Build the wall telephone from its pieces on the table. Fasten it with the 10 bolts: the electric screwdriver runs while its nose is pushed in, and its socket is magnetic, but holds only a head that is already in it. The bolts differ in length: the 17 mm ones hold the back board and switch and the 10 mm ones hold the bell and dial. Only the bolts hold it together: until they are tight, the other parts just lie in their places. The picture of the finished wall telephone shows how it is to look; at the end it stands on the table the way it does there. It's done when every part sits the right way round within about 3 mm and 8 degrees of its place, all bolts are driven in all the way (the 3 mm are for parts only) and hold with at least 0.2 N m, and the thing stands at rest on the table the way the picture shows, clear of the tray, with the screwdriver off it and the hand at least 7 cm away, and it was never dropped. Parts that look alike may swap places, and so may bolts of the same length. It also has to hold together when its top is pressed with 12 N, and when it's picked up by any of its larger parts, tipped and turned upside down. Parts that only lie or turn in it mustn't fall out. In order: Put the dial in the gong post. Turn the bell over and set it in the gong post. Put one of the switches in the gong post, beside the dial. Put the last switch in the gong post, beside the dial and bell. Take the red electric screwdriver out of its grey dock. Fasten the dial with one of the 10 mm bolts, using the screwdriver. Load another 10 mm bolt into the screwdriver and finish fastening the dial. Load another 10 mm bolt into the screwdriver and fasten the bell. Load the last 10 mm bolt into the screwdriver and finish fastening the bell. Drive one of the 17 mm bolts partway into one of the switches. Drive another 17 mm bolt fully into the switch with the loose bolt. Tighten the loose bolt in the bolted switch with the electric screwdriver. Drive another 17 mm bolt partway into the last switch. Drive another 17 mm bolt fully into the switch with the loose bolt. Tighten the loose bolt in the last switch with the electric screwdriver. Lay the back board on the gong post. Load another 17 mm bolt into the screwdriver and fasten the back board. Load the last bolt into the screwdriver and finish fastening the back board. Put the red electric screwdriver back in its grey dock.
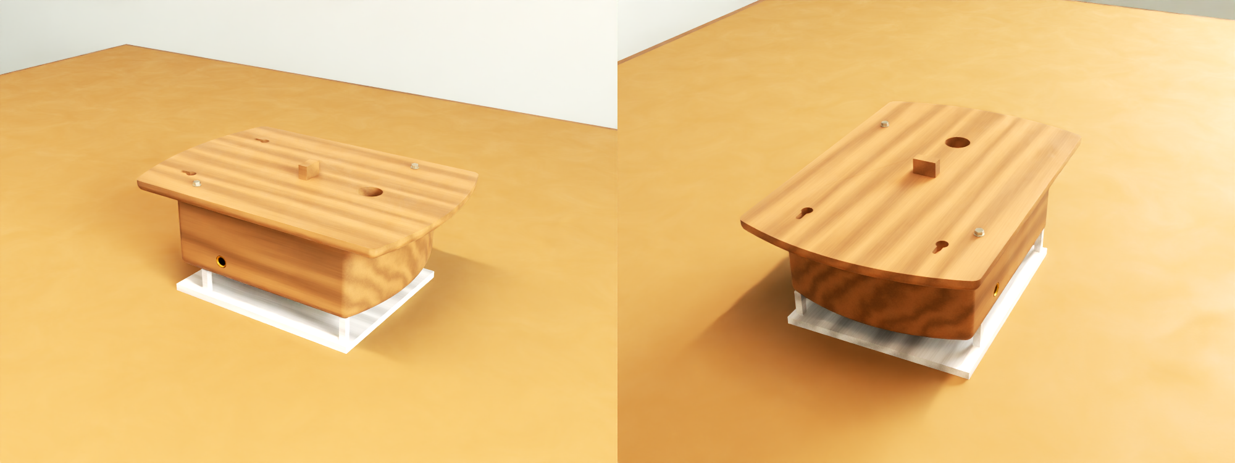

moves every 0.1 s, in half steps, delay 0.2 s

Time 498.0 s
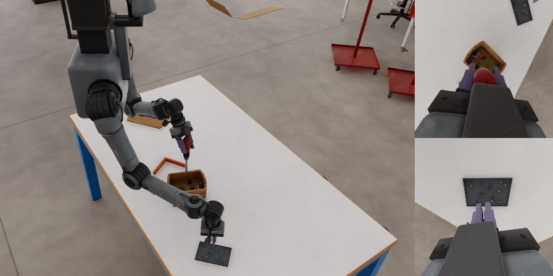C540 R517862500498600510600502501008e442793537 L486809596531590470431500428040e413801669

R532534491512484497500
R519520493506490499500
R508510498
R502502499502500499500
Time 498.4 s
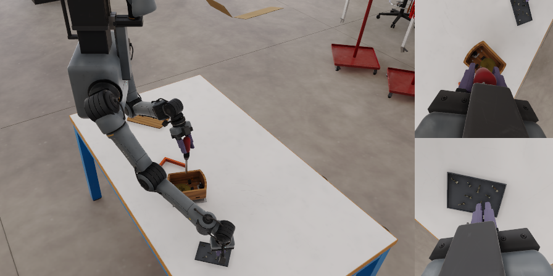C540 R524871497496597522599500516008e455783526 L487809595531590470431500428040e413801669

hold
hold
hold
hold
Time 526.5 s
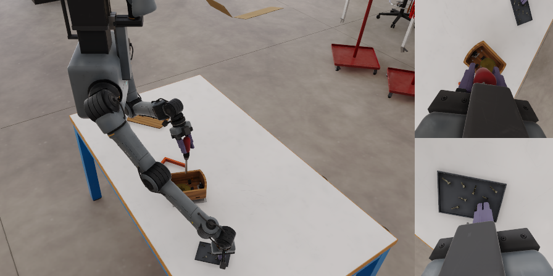C540 R525875498497597523599500511002e456782524 L486809595531590470431500428040e413801669

R510470529495532507500
R512474537493540509500
R512482544494546510500
R515484545494548513500
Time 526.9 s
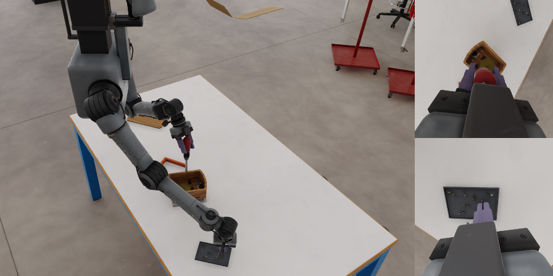C540 R527868504497598520599506488002e453787533 L486809596531590470431500428040e413801669

R516482544492550514500
R516482544493550511500
R514484543493550511500 L502498499
R513484541491550512500 L504498495496498498500
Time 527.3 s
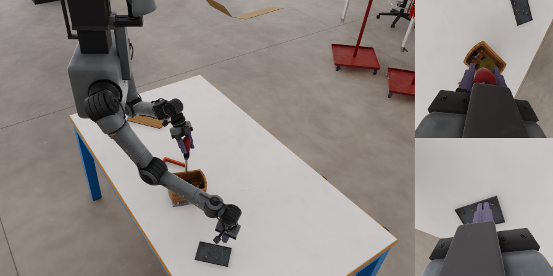C540 R530864514495598516586513451002e453789540 L487809596531590470431500428040e413801669

R515482542493548511500 L509498488492496491500
R515480545493548511500e519490521 L515500478489494481500
R513480546494550513500 L523502468483492475500
R515478545494550513500 L530502459477488469500
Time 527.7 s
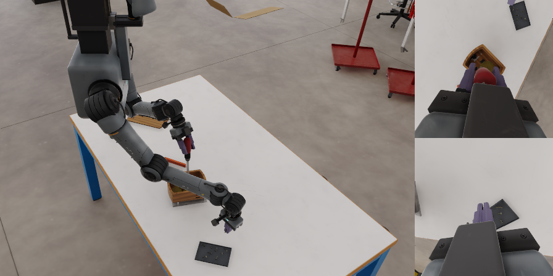C540 R533860523492599513560516421002e455788545 L488810593538586467433501426040e413801672

R513480541492548514500 L532500451474486464500e553488559
R515480545491548512500 L534498455473486462500
R516480546493548511500 L535494456472486461500
R514482543493550511500 L535494456473486462500
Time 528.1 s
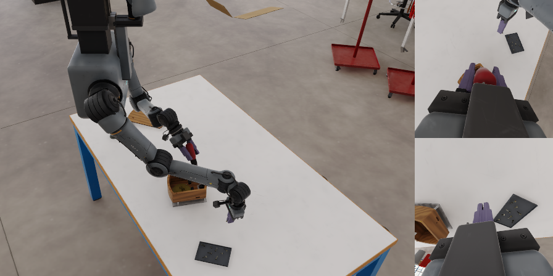C540 R537856533487598511524514404002e460784548 L495810583562566458441503419040e423799682

R514482543494550513500 L533496457474486464500
R513480546494548513500 L531500461478486467500
R514480547493548511500 L531506466481488472500
R513484541493544511500 L529510474486494480500
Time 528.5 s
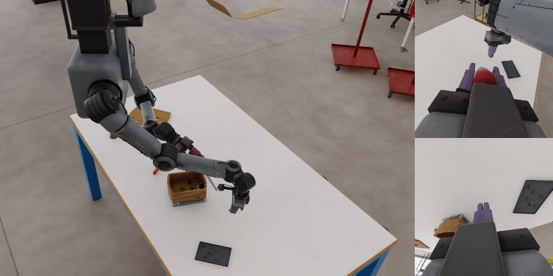C540 R540852543482598512485510402002e467779552 L503810574581538456451502413040e426798677

R511486535494536510500 L526512480493496488500
R509488523497526506500 L521512488497498495500
R505494513498516504500 L511508491
R501498506498508501500
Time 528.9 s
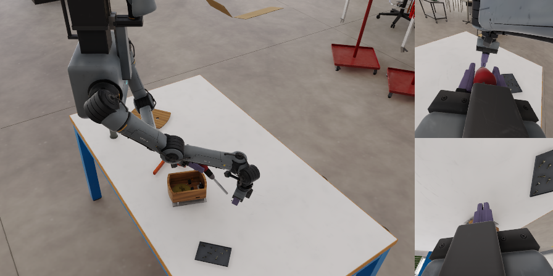C540 R542848551479597513457503410002e473772556 L508813569586526456455501411040e427798671

hold
L500500500
R500500500
L502498499499500498500
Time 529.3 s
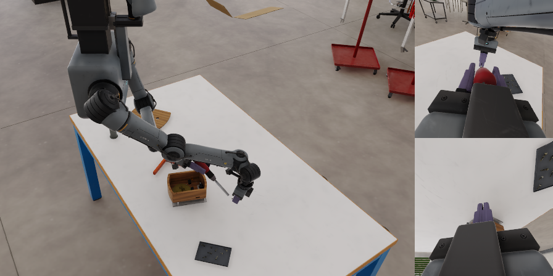C540 R542848552479597513454502411002e473772557 L508813569586526456454501411040e427798671

hold
hold
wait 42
L503500498
L507502496
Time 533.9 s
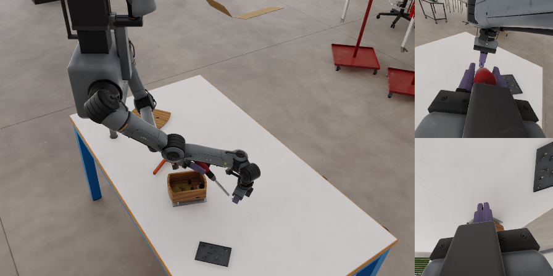C540 R542848552479597513454502411002e473772557 L509813569586526456454501411040e427798671

L510502494
L512502493
L512504493
L510506494
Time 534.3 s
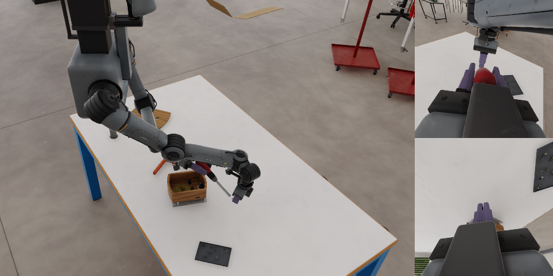C540 R542848552479597513454502411002e473772557 L511814568586526456455501411040e428798670

R502498499 L507504496
L505504497
L503502498
L503502498
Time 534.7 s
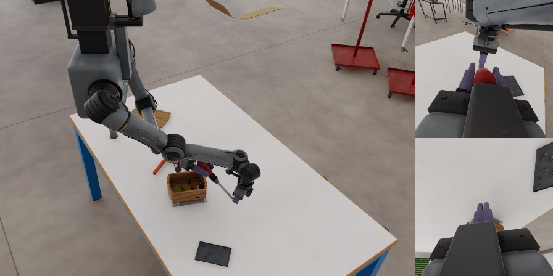C540 R542848551479597513454502411002e473772557 L512816566586526456455501411040e429797668

hold
hold
hold
L502500499
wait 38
L500502504
L499502505
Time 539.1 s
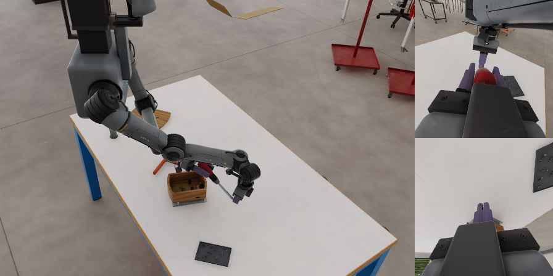C540 R543848551480597513454502411002e473772556 L513816566586526456455501411040e429797668

L496502500
L497498495
L502496496
L505496501
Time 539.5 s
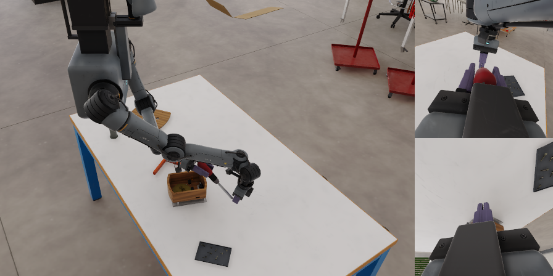C540 R542848552479597513454502411002e473772557 L512816566586525457455501411040e428797668

L503500505
L498504501
L497502495
L499498494
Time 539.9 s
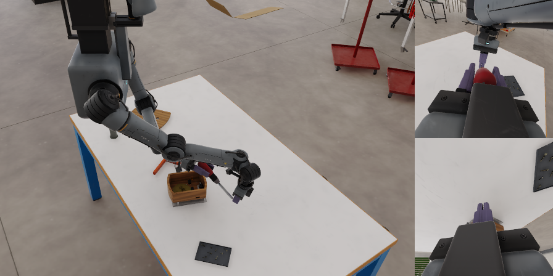C540 R542848552479597513454502411002e473772557 L512816567586525456454501411040e428797669

L503496498
L505498504
L500502504
L497504499
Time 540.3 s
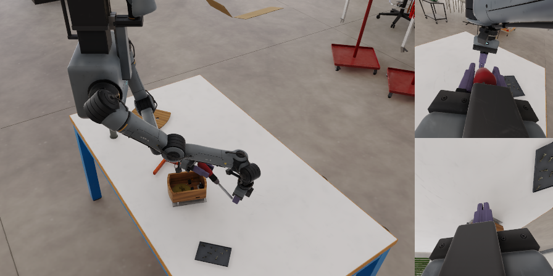C540 R542848551479597513454502411002e473772556 L513816567586526456454501411040e428797668

L499500494
L503496494
L505498501
L503500505
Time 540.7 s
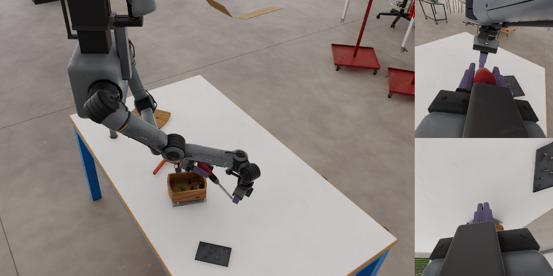C540 R542848551479597513454502411002e473772557 L512816566586526457455501411040e428797667

L501502502
L500500496
L501500495
hold
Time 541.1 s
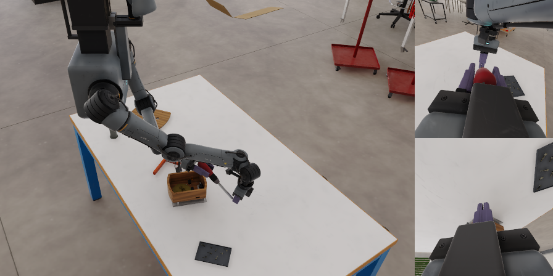C540 R542848551479597513454502411002e473772557 L513816567586525456455501411040e428797668

hold
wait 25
L501500497505504497500
L501502497514514492500e526492524
L501502497522522490500
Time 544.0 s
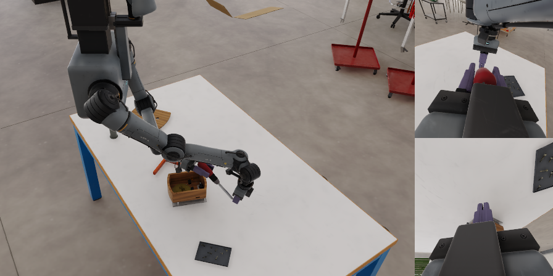C540 R542848551480597513454502411002e473772557 L513816566586525456454502411040e428797668

L501502497525526488500
L499502494527526487500
R498498501 L499502494527524487500
L499502494525524488500
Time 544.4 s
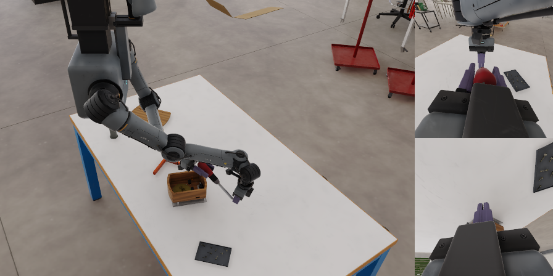C540 R543848551480597513454502411002e473772557 L512816566581526447442520421040e436795676

L500504496525526488500
L501502497521520488500
L499500498510510494500
hold
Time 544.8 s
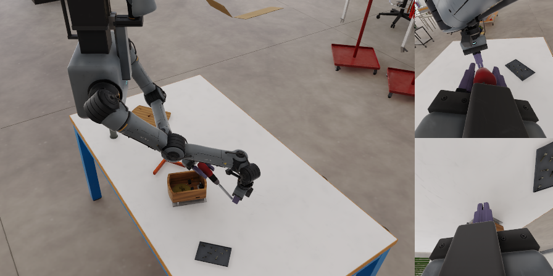C540 R542848551479597513454502411002e473772557 L512817565573530438432540439040e442791682

hold
hold
hold
L502500499
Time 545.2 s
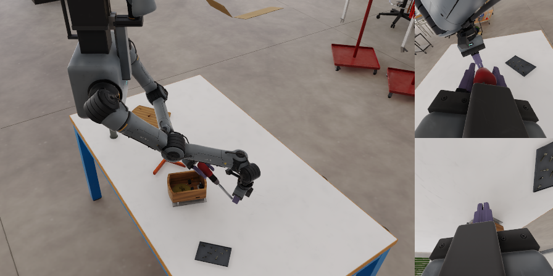C540 R542848551479597513454502411002e473772557 L511817565572530438431543441040e442791682

R500498500
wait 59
R500500500501500502514
R500500500501500502507
hold
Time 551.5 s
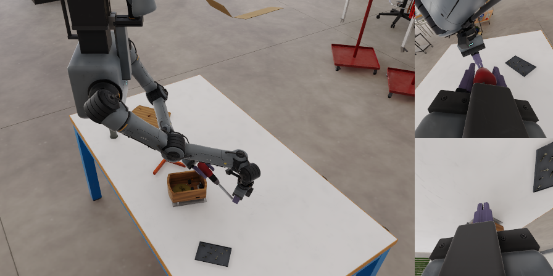C540 R542848552479597513454502411002e473772557 L511817565572530438431543441040e442791682

hold
hold
hold
R500498500
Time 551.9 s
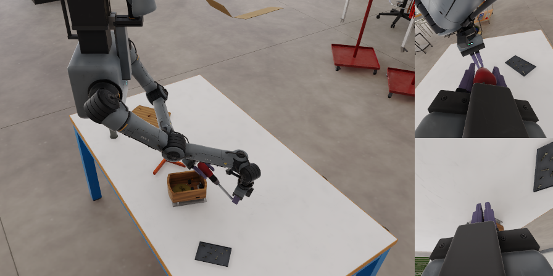C540 R542848552479597514454502411008e473771557 L512817565572531438431542441040e442791682

R502488499 L493490504
R505476497 L486484508
R507468496 L483482510
R507468496 L482482508
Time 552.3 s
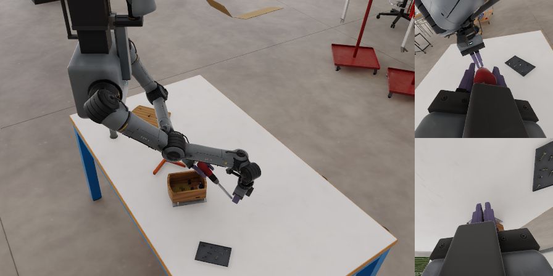C540 R543845551479597514454502411008e473771556 L510816566572531438431542442040e442791684

R502480496 L489488504
R501492497e504494500
L500498500
hold
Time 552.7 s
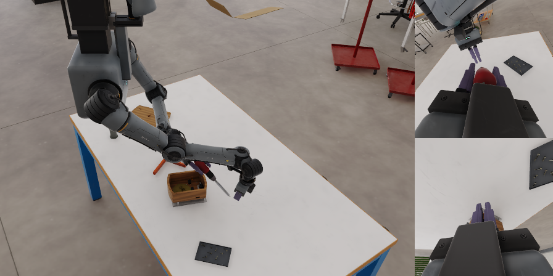C540 R543841550479597513454502411008e474771555 L507813567572531438431542441040e441791685

hold
hold
hold
hold
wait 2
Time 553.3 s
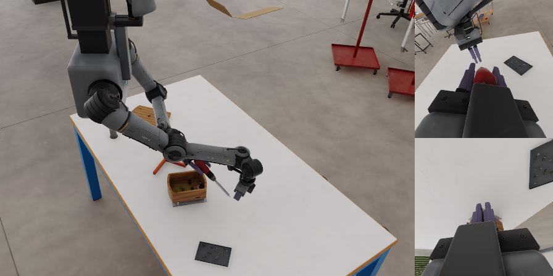C540 R544841551479597514454502411008e474770555 L507813567572531438431542441040e441791685

hold
hold
hold
hold
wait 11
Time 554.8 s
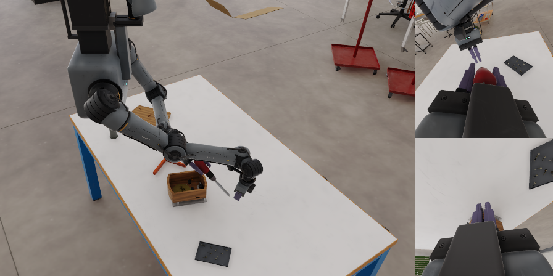C540 R544841551479597514454502411008e474770555 L507813567572531438431542441040e441791685

hold
hold
hold
hold
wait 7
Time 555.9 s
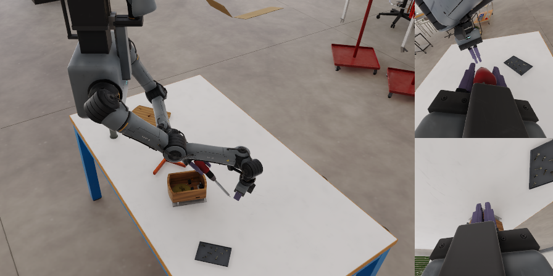C540 R544841551479597514454502411008e474770555 L507813567572531438431542441040e441791685

hold
hold
hold
hold
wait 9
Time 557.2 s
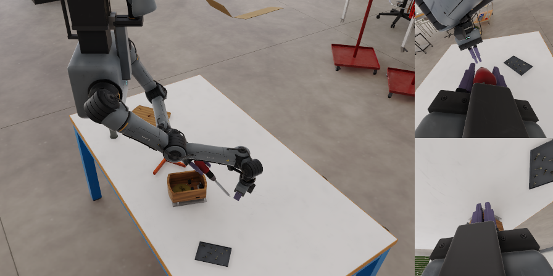C540 R544841551479597514454502411008e474770555 L507813567572531438431542441040e441791685

hold
hold
hold
hold
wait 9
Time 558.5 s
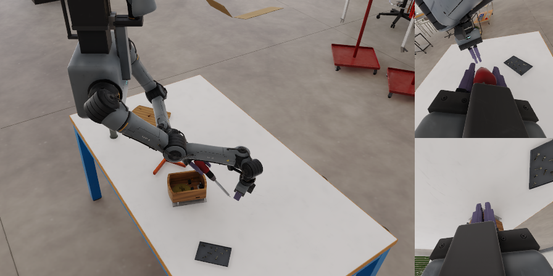C540 R544841551479597514454502411008e474770555 L507813567572531438431542441040e441791685

hold
hold
hold
hold
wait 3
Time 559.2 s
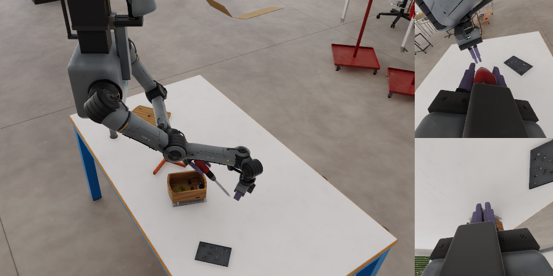C540 R544841551479597514454502411008e474770555 L507813567572531438431542441040e441791685

hold
hold
hold
hold
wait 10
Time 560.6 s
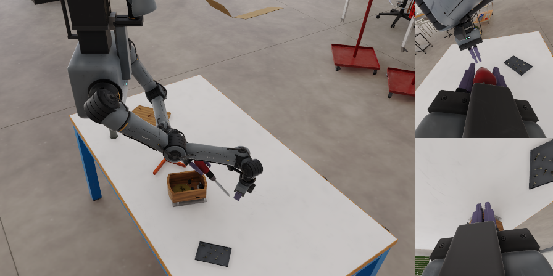C540 R544841551479597514454502411008e474770555 L507813567572531438431542441040e441791685

hold
hold
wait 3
R501500497496500498500 L497498502498500501500
R501500490493498495500 L488496503495500507500
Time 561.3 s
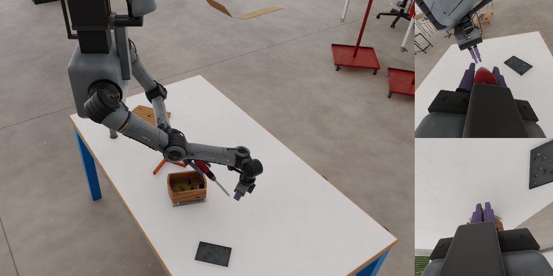C540 R544841551479597514454502411008e474770555 L507813567572531438431542441040e441791685

R500502479486494492500 L475494505491500517500
R499502466476488486500 L460492507487500526500
R500500456468486482500 L449492509487498533500e480506521
R500500449461484477500 L444492512489492541500
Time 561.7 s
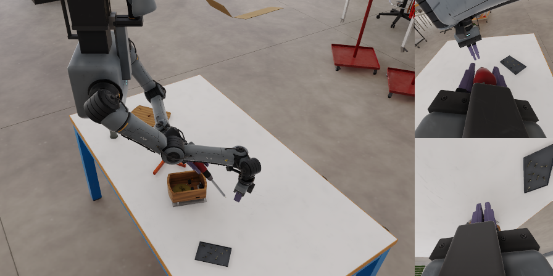C540 R544841546485599501459495409008e470775553 L502812568567536435426529439040e438792688

R503498445458480476500 L447490513494488545500
R501498446458478476500 L448492514501484546500
R503496454461476474500 L454492516509480543500
R503496466464472475500e443536462 L456492516515478542500
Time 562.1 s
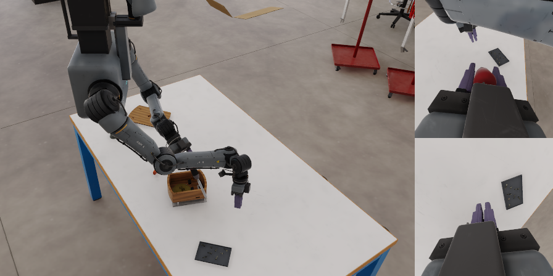C540 R544840534505595470469473409008e461783545 L490811571558555439427502432040e431795689

R504494475466468474500 L459492517521474539500
R506494483469464474500 L460492519526472536500
R508494493474460476500 L466494520527474530500
R505494501480458477500 L472504519527478522500
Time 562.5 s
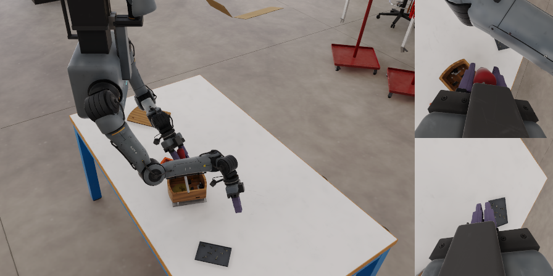C540 R545839528533581452484455412008e447791537 L481809575547579460442493419040e428797678

R501498513483456480500 L478520513522484515500
R497500527489452481500 L485536506513490511500
R492504537494450482500 L492546502506494506500
R485506546499450487500 L497550502
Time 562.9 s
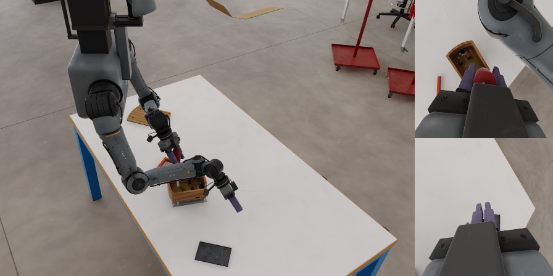C540 R545838532560568458505444417008e429797531 L476813578540589479454500411040e433796672

R479508552504448491500 L502540503502500499500
R473512557509448495500 L501528502
R464516561513448499500e444490463 L499516498
R455518566516448504500
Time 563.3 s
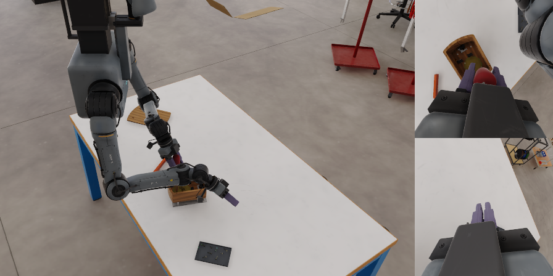C540 R541840544576563487533445423008e412797524 L476823579539590481455501411040e432796674

R448520565518450508500
R442518564523452512500
R436516561526454517500
R428516556527456522500
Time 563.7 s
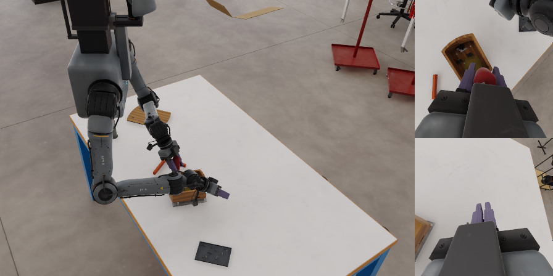C540 R529844559571566525562457435008e405795517 L475824579539590481455501411040e432796674

R425516551526460524500
R424514549527462526500
R430516546525464527500
R441520537521468525500
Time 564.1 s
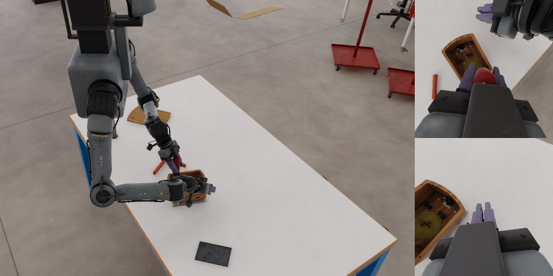C540 R512847572547567557585481452008e407792511 L475824579539590481455501411040e432796674

R457522525517476518500
R471524514512484512500e521504508
R483524507507492508500
R496520505502496503500
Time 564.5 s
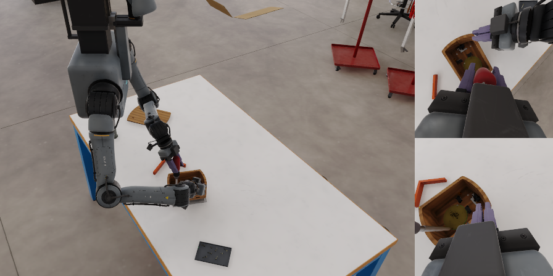C540 R501851578526564572594498467008e413792511 L476824579539590481455501411040e432796674

R501514502e504506511
R503508501
R500506500
hold
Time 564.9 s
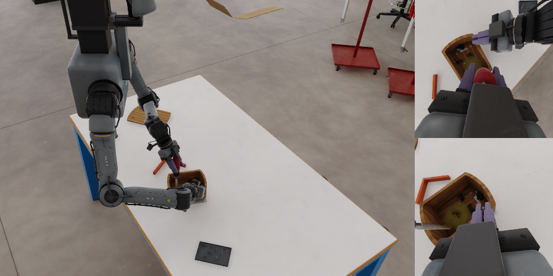C540 R501854579524563574595500469008e414793513 L476824579539590481455501411040e432796674

hold
hold
hold
hold
hold
L500498500
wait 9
